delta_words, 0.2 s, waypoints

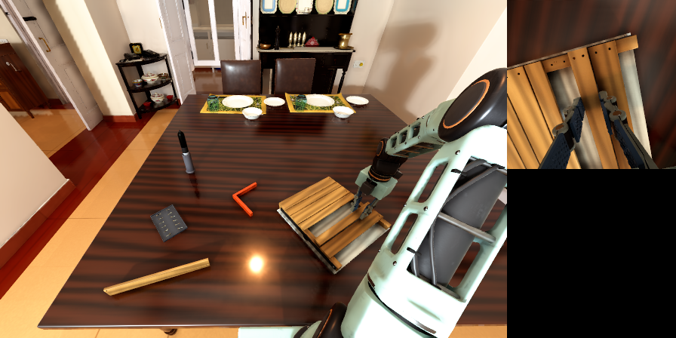R 405 614 466, 1 100 0, 54 -1 -84, 27. Base. Camera 689, 0 66 75, 100 0 0

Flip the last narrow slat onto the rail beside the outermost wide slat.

R left 1 down 4 cw 1 close 27 B500500500
